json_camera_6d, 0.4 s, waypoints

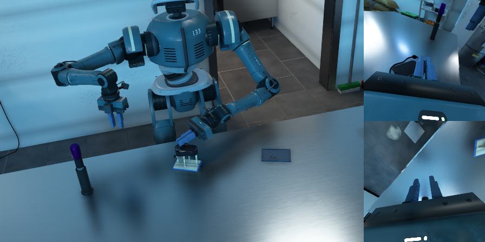R -258 13 1805, 10 84 54, 93 11 -35, 26. L -6 81 1784, -81 53 -23, -50 -43 75, 6. Base. Camera 1130, -10 -84 -54
{"right": {"position": [-0.258, 0.013, 1.805], "rotation": [0.357, -0.537, 0.764, 0.928, 0.112, -0.355], "gripper": 0.026}, "left": {"position": [-0.006, 0.081, 1.784], "rotation": [-0.301, -0.728, -0.616, -0.500, -0.430, 0.752], "gripper": 0.006}, "base": [0.000, 0.000, 0.000]}

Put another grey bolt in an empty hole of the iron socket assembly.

{"right": {"position": [-0.258, 0.013, 1.805], "rotation": [0.358, -0.538, 0.763, 0.928, 0.113, -0.356], "gripper": 0.026}, "left": {"position": [-0.007, 0.083, 1.783], "rotation": [-0.304, -0.726, -0.617, -0.501, -0.430, 0.751], "gripper": 0.000}, "base": [0.000, 0.000, 0.000]}
